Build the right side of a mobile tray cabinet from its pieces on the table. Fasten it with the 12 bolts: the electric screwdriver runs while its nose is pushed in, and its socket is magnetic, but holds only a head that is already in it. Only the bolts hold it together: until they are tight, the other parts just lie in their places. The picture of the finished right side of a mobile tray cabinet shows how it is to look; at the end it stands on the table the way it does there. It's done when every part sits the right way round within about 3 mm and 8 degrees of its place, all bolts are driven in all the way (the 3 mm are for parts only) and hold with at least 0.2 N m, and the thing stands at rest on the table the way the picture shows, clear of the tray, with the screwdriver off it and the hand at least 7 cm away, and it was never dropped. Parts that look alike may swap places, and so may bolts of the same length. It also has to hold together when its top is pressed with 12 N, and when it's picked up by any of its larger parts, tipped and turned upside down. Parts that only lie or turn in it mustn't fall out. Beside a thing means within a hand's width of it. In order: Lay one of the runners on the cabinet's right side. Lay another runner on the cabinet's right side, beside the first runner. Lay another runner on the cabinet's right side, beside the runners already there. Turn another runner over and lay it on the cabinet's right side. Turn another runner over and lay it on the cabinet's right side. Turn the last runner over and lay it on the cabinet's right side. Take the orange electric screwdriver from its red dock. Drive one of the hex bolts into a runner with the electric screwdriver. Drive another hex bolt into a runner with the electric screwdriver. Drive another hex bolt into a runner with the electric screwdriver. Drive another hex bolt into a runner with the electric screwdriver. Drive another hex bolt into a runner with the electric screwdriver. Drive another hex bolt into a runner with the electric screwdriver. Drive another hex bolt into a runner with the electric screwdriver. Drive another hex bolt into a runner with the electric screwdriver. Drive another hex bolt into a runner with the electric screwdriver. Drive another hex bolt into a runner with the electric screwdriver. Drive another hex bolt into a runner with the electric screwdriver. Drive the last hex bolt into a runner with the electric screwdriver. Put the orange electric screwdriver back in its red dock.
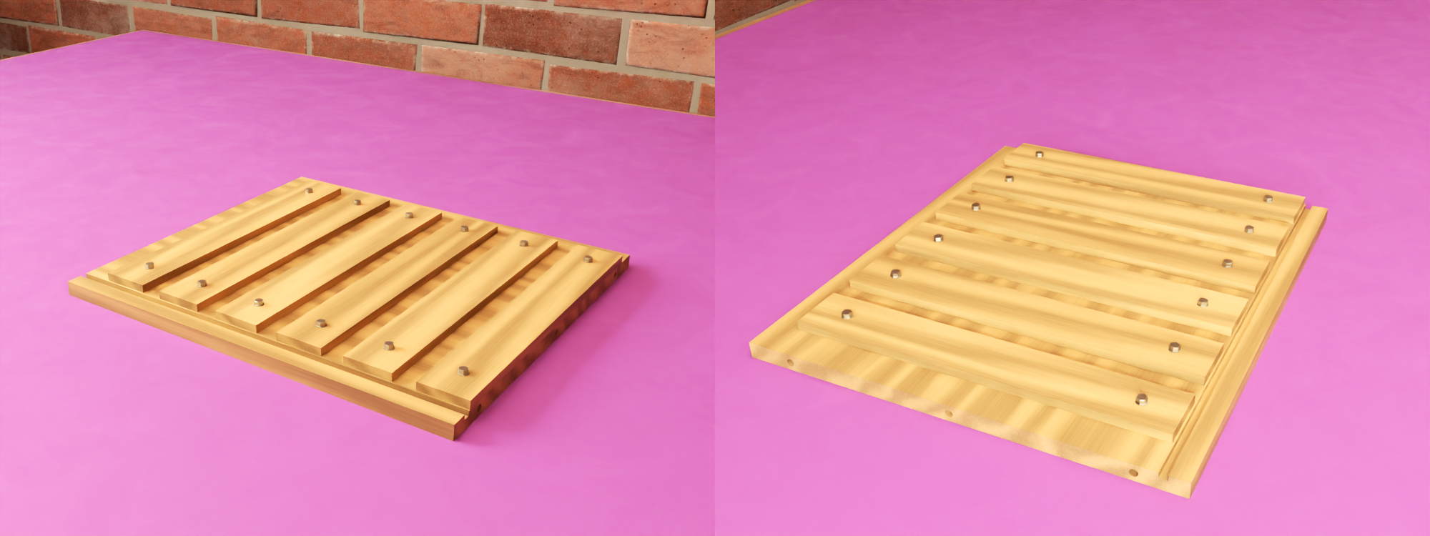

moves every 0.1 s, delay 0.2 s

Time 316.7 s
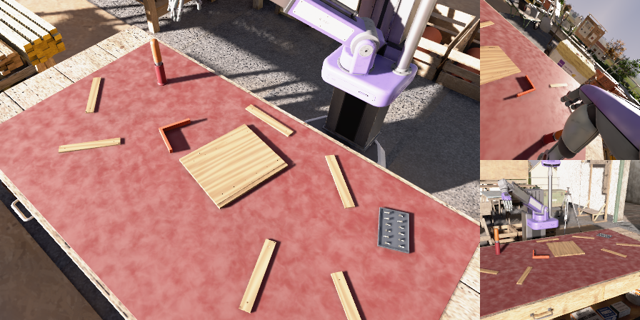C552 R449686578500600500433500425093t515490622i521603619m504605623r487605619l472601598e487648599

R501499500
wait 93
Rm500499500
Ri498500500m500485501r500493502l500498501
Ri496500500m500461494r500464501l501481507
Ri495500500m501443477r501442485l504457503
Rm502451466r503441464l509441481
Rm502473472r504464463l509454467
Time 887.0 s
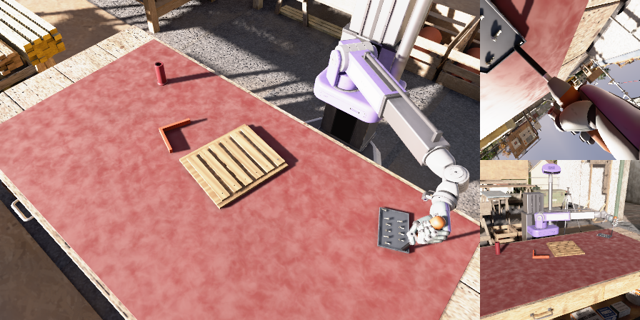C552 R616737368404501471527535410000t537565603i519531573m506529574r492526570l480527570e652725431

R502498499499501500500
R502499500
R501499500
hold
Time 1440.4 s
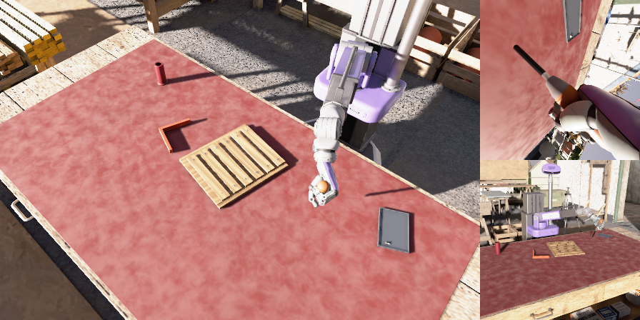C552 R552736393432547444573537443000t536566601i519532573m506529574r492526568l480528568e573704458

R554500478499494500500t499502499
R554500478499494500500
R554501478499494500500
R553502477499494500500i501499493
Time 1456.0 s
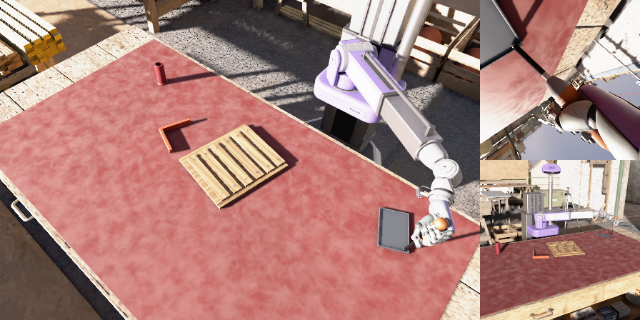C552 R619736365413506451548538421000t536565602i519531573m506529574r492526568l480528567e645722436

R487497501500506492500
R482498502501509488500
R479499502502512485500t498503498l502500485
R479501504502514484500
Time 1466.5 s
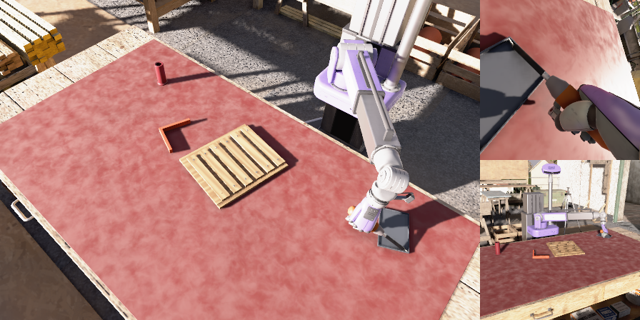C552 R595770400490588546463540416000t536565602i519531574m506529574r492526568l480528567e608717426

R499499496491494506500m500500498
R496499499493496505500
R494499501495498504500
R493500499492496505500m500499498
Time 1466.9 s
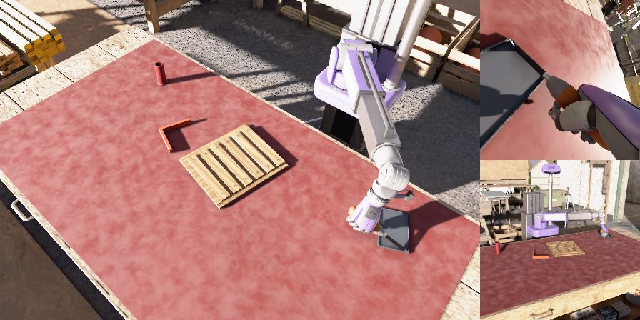C552 R594771398483591537466530411000t536565602i519531574m505529574r491526568l480527567e609718431

R495499497489494507500
R500499497r500501491
R504499498497498503500
R504499499
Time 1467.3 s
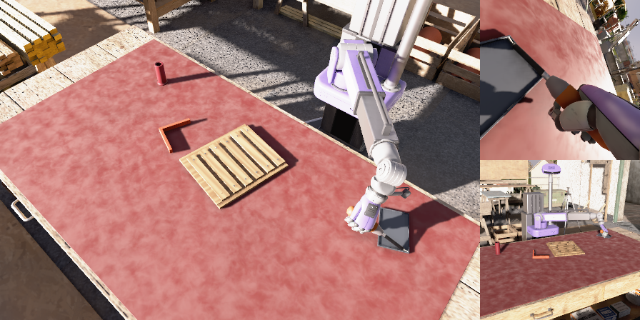C552 R592771397476593527470519406000t536565602i519531574m505529574r491526568l480527567e609720435

R503499499498499502500
R501499498494497504500
R499499497491495506500
R497499500493496504500
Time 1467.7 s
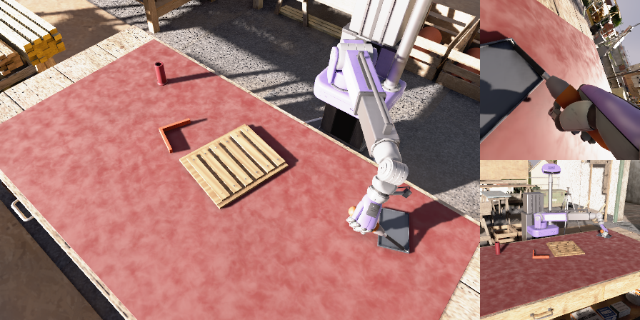C552 R593771396474594523472515405000t536565602i519531574m505529574r491526568l480527567e611721436

R495499501495497503500t497504498r501501491
R495499499492496505500
R496499497489494507500
R500499497492495505500
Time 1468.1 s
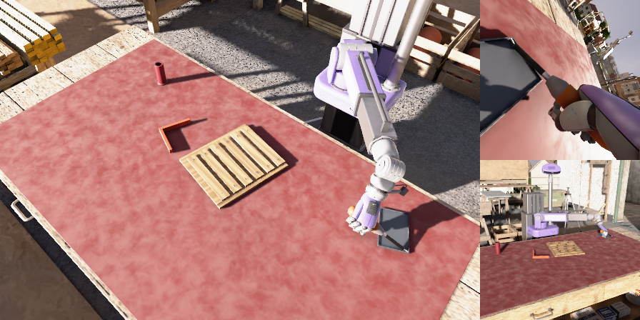C552 R591771394468594511477503403000t536565602i519531574m505529574r492526568l480528567e611724442

R503499498
R504499498m500500499
R503498498498499502500r499501490
R501498496494497505500
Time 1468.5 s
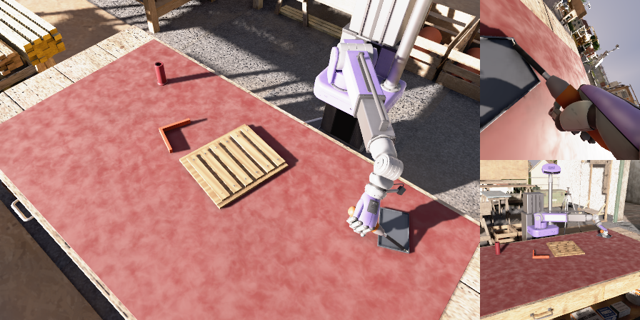C552 R591771393464593502482495402000t536565602i519531574m505529574r492526568l480528567e612726445

R500497496491495506500
R499496498493496504500
R499495500
R500494501m500500498
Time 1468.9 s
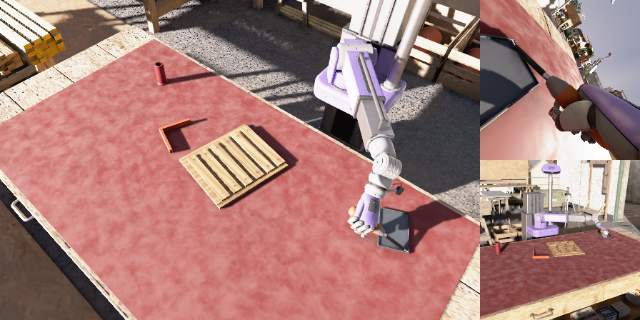C552 R591770391460591492487485402000t536565602i519531574m505529574r491526568l480527567e612729449

R500492502
R500490503t498503498
R501489502500501501500
R504489500502501502500
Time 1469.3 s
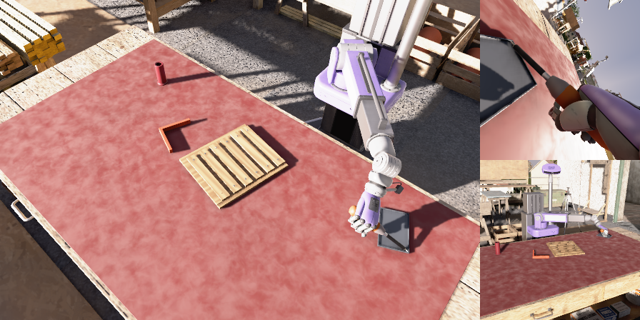C552 R591769391459591491488485402000t536565602i519531574m505529574r491526568l480527567e612728449

R509487498505502504500r501500491
R516482496509503507500
R521477494511504510500
R524475492513504512500
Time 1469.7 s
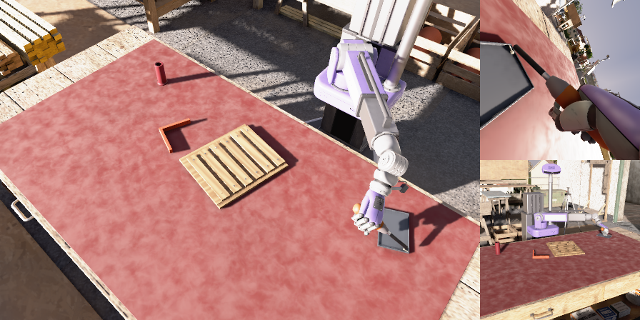C552 R594764391453588498486490401000t536565601i519531574m505529574r492526568l480527567e617723445

R522477492512504511500t499503499i501500493
R518482493509503508500
R513488496506502505500r500501491
hold
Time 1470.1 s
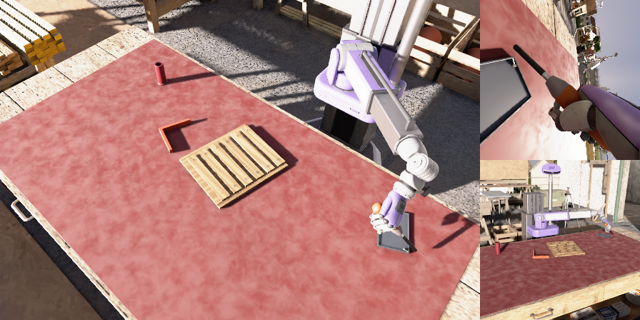C552 R601756388442581512482502402000t536565602i519532573m505529574r492526568l480527567e628717437

hold
R500498501500500500500
Rr499500491
hold
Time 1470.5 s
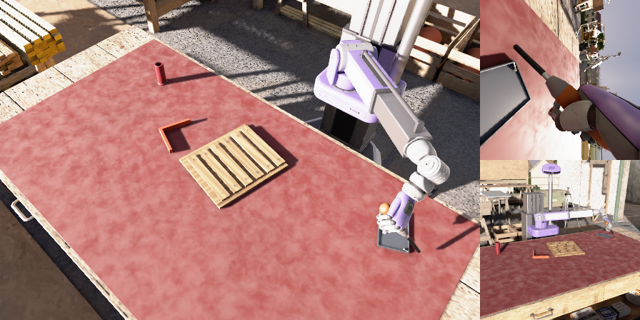C552 R603754388439578516481505402000t536565602i519532573m505529574r492526568l480527567e633715433

hold
hold
Rt498503498i501499494
Rl503501486
hold
Rm501499498
hold
hold
Rm500500498r500501491l502501486
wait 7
Rm499500498
hold
R498499502500501498500
R496501504501502495500
R491505507502504492500i500498493r501501491
R487509510503506488500
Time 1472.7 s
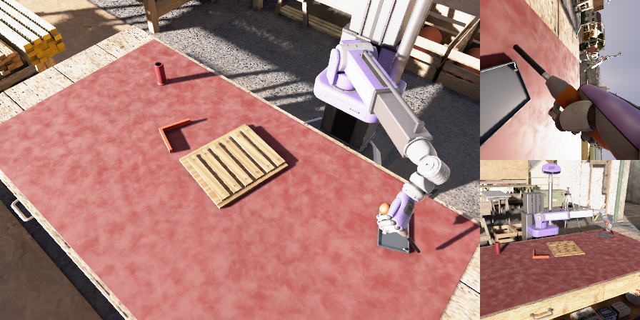C552 R603755388439578516480505402000t536565602i519532574m505529574r492526568l480528567e633715433

R484512512504507486500t497502499l501500486
R483513513504508485500m501500498
R484514514504508485500
R485514514504508484500r500501491l502501486
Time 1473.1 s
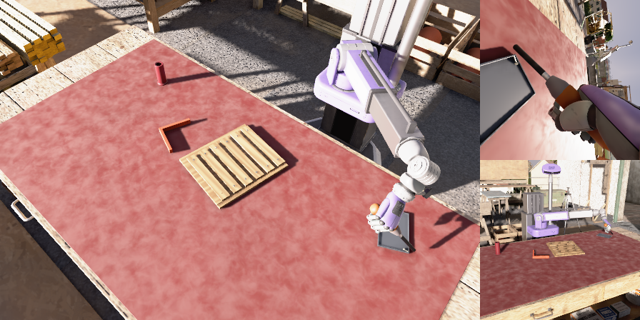C552 R599759391452584523475512404000t536565602i519531573m505529574r492526568l480528567e625715432

R487512513504507486500i501499493
R490510512504507487500l503501485
R493506510503505491500r499501490
R496502506501503494500
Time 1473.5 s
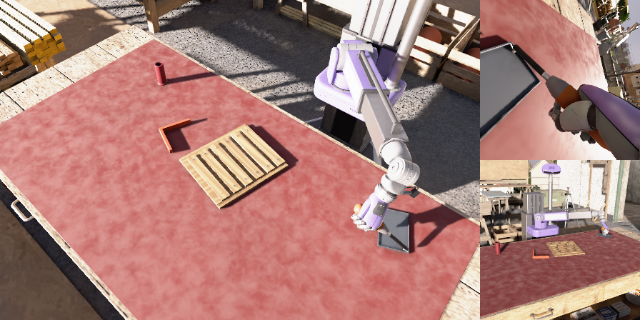C552 R593766397474590534468525409000t535565602i519531573m506529574r492526568l480528567e611716432

R498502504
R500503502t499503498
R501504501
R501503500l502500485
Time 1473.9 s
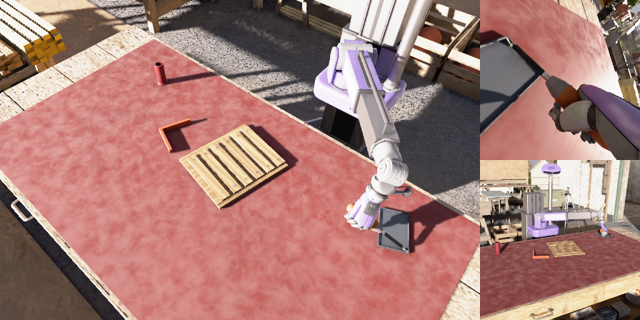C552 R592768399482591536466529410000t535565602i519531573m506529574r491526568l480528567e608716432

R500502500m500500499
R500501500
R500500500500500500500
R501499499
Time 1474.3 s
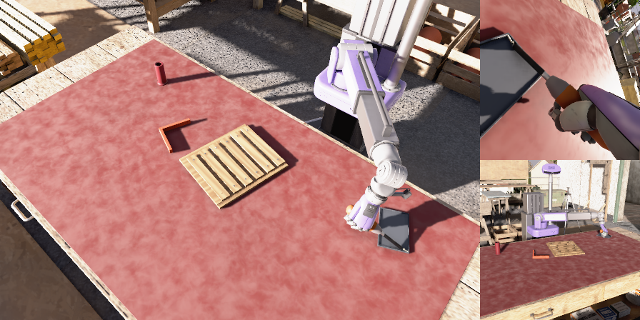C552 R592770399482591536466529410000t536565601i519531573m506529574r491526568l480527567e608719432

R500498498i501500494m499500498r500500491
Rt498504499
hold
hold
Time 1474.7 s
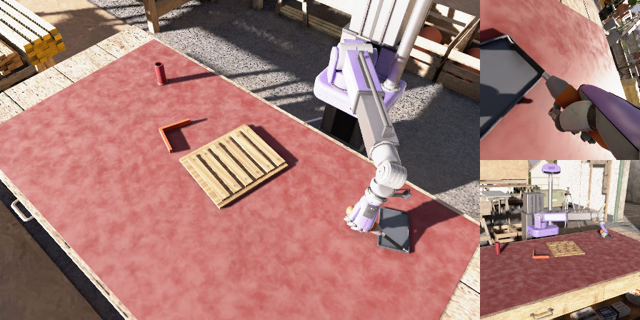C552 R592771398482591536467529410000t536565601i519531573m505529574r491526568l480527567e608719431

R500498500i502499494
hold
Rt498504497m501499499r501500491
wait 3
Ri501499494m500500498
R499499501l503501485
R500499501r500500491
R501499501
R502498500
R502498499i500499494
R502498499r499500491l502500485
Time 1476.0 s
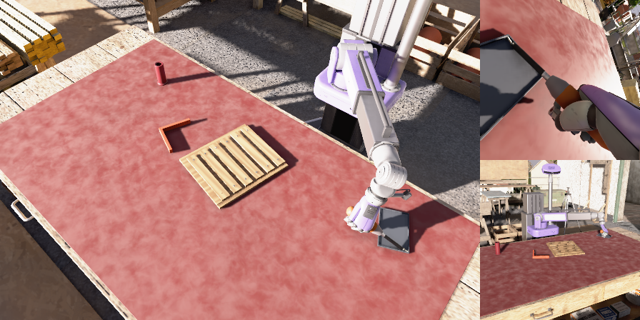C552 R592771398482591536467529410000t536566601i519531574m506529574r492526568l480528567e608719431

R502499500
R501499500499500501500
R499499499495498503500
R498499498493497504500
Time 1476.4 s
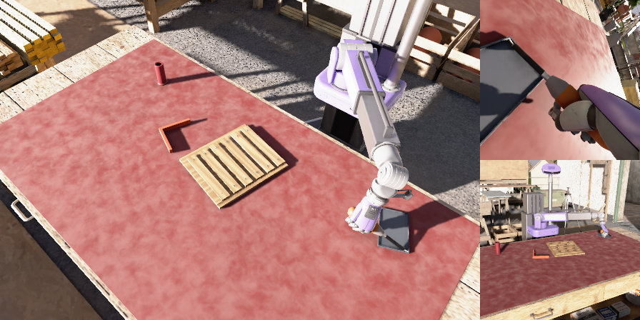C552 R593771398482591536467529410000t536565602i519531573m506529574r491526568l480528567e609719431

R498499499495498504500
Rr500501491
Rm500501498
Rt498503499
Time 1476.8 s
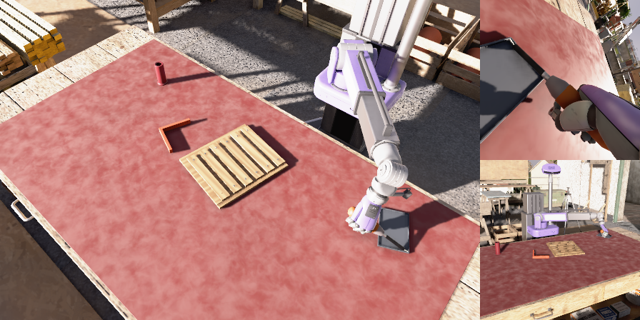C552 R593771397478593529470522407000t536565602i519531573m506529574r491526568l480528567e610720434

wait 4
R501498501m500500499r501500491
R503499501i501499494
R504499501503502499500m500499499
R504498503506504497500
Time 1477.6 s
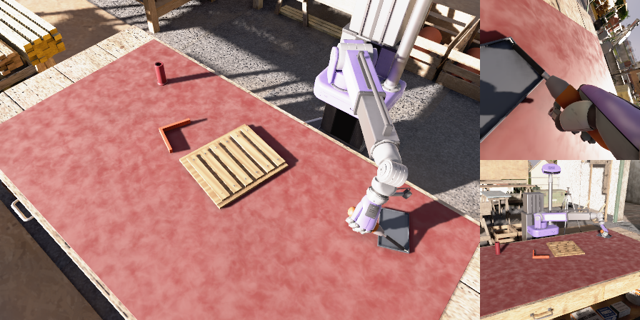C552 R593771397477593529470521407000t536565602i519531573m506529574r492526568l480528567e610720434

R503498503507504497500
Rt498503498r500500491
Rm500500498
hold
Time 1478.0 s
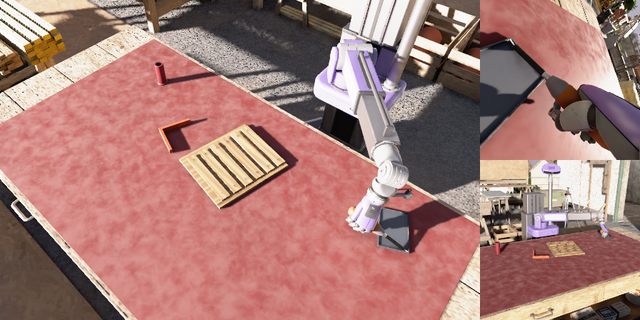C552 R594771398482592535467528410000t536565602i519531574m506529574r492526568l480528567e609719432

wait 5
R500498500i502500494
R497498502
R496498503502501500500
R498497506507504498500t499504498
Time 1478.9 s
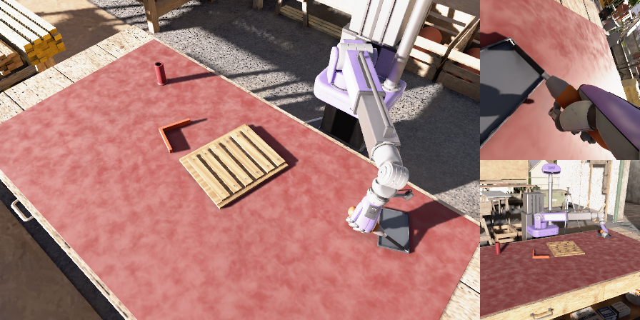C552 R594771398483592536467529410000t536565602i519532574m505529574r492526568l480528567e609719431

R501496507512507495500i501499494
R503495506515508493500r499500491
R504495505515509493500
R505495505515509493500t498503498
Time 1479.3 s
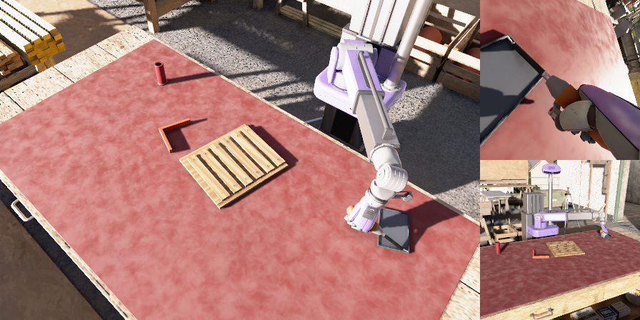C552 R594770400491587549463543418000t537565602i520532574m505529574r492526568l480528567e606717425

R505495505514508494500
R505497501509505496500i500499494r500500491
R504498499
R504499499
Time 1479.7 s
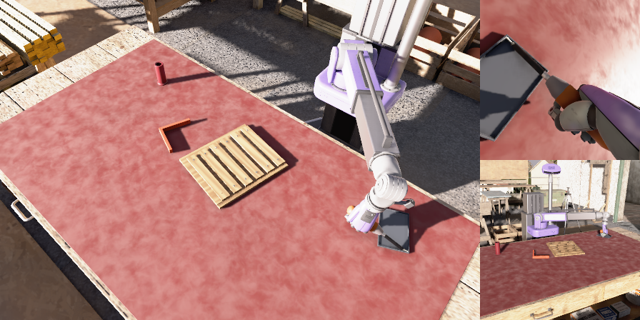C552 R596769402504578563459559430000t537565601i519532574m505529574r491526568l480528567e604716417

R502499499499500501500
R499500497494497504500
R497501495489494506500l502500485
R497501495487493508500
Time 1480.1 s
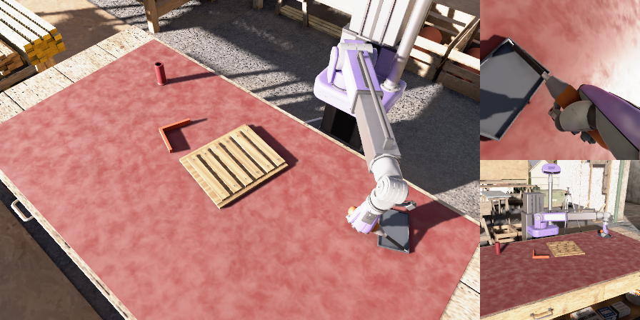C552 R597769402502579561460557428000t536565601i519532574m505529574r491526568l480528567e605716417

R497501496486493508500
R497500496486493508500
R497500497487494508500t498503498r501500491
R495499500492496505500
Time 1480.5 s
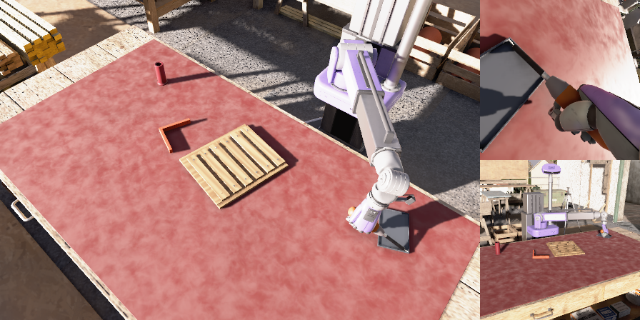C552 R595770399489588546464540416000t536565601i519531574m505529574r491526568l480527567e608717426

R495499502498499502500
R497497504505504498500t498503499
R502496505510507495500
R504496506513508494500
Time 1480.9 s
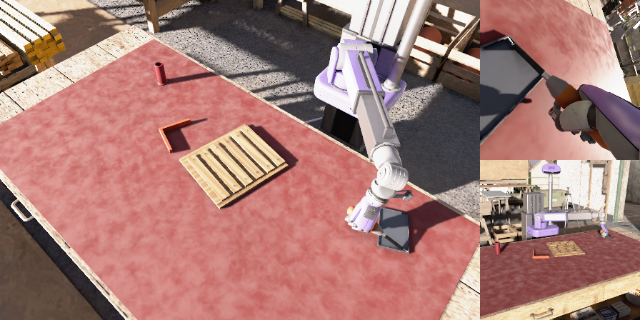C552 R593770399485590541465534412000t536566601i519531574m505529574r492526568l480527567e608718429

R504496506514508493500l503501485
R503496506514508493500
R503496504513507494500r500500491
R504496501
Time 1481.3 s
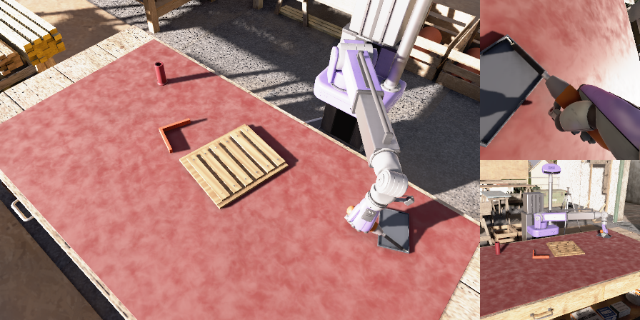C552 R595769401498583556461551423000t536565602i519531574m505529574r492526568l480528567e606716422

R504497499503502499500
R504498499l502500485
R502499499499500501500
R500500498494497504500
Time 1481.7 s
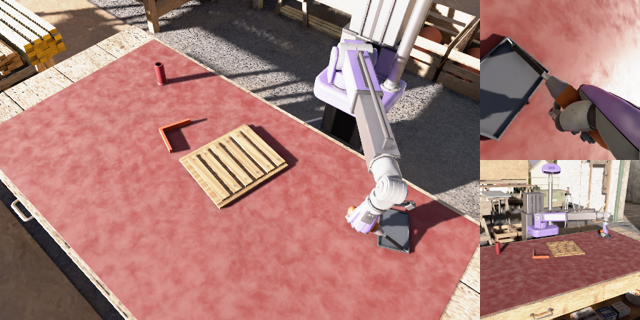C552 R597769402504577563460559430000t536565602i519531574m505529574r492526568l480528567e604716416

R498501497489495506500
R497501496487493508500r500500492
R497500495487493508500
R498500495486493508500
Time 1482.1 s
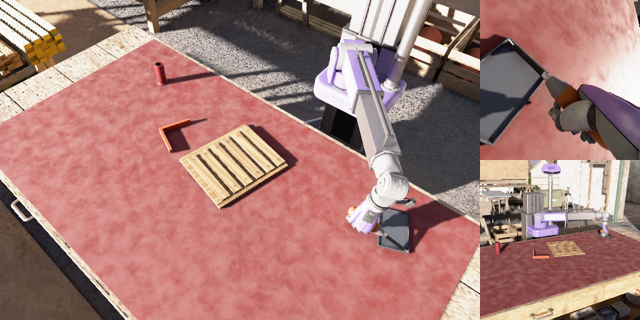C552 R596770400496584554462549422000t536565602i519531574m505529574r492526568l480528567e606716422

R497501497487493507500i501499493
R495500500492496505500
R494499503498499502500
R497498505505504498500
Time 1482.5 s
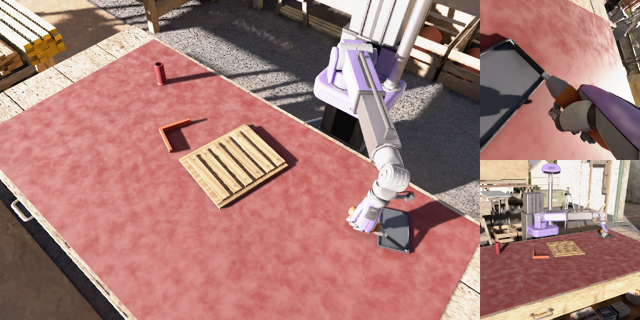C552 R594770398485590541466534412000t536565602i519531573m505529574r492526568l480528567e609717428

R501497506510506495500t498504498
R503496505513507494500
R504495505514508494500r499501492
R504495506514508493500
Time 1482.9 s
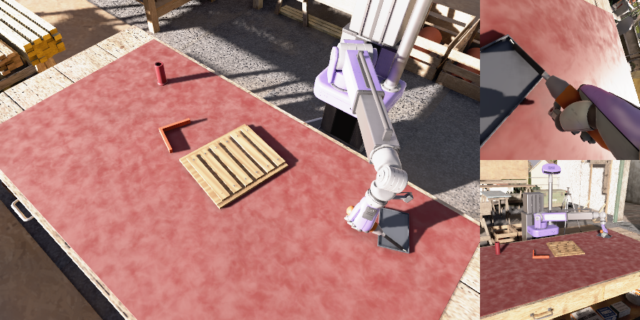C552 R594770400492586550463544418000t536565602i519531573m505529574r492526568l480528567e606717425

R504495505513507494500
R504497502
R505498499503502499500
R505498499r500500492
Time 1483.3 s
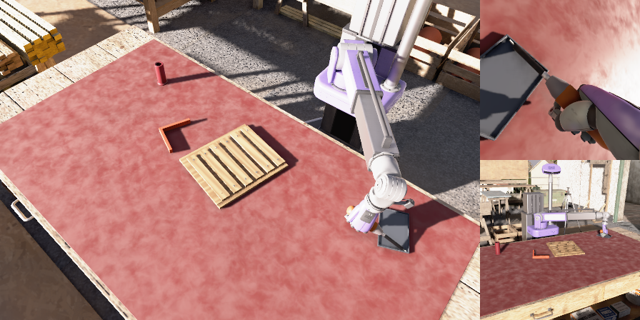C552 R596769402503578563460558429000t536565602i519531573m505529574r491526568l480528567e604716418

R502498499499500501500
R499499498494497504500
R497500496490494507500
R496501496487493508500
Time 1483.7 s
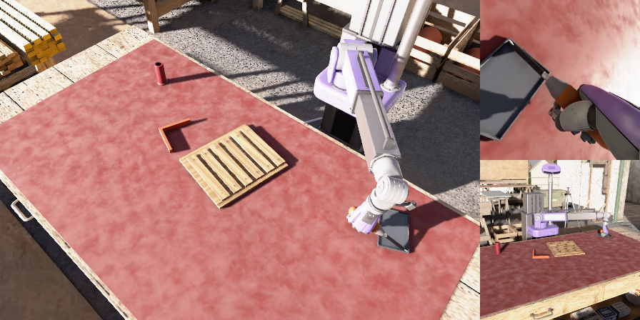C552 R597769402504578563460558429000t536565602i519531573m505529574r491526568l480528567e604716416

R496501496486493508500r501500492
R496501495486492508500
R496500496487493507500
R497498499
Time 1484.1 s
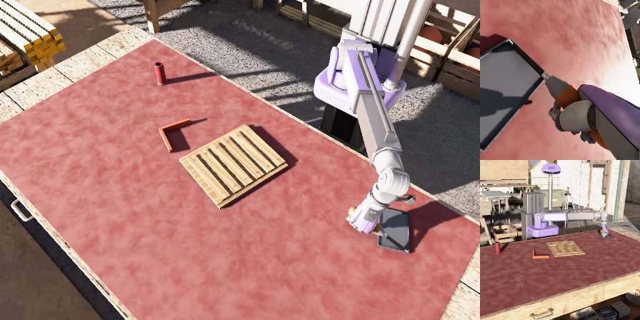C552 R595770399489588546464540416000t536565602i519531573m505529574r492526568l480528567e608717426

R497496502
R498494503
R499492503499501501500
R500491502i502499494
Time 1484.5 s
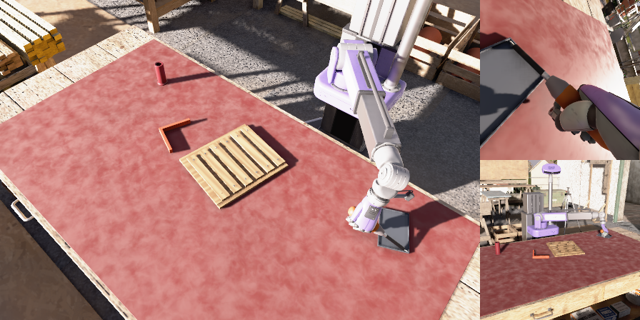C552 R594770398484590540466533412000t536565602i519531573m505529574r492526568l480528567e609717429

R501491500500500501500t497503498
R504491496501500502500
R507490492501500503500r500500492l503501484
R512487487502500505500t498503499
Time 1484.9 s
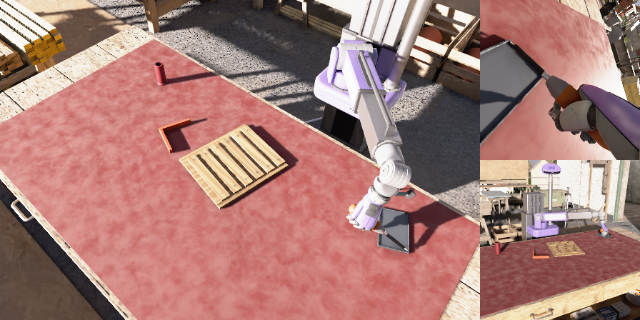C552 R594767398483590540465532412000t536565601i519531574m505529574r492526568l480528567e610715429

R514486485503500505500
R514487486502500505500i501499494
R508490491501500503500
R504494496r499500492
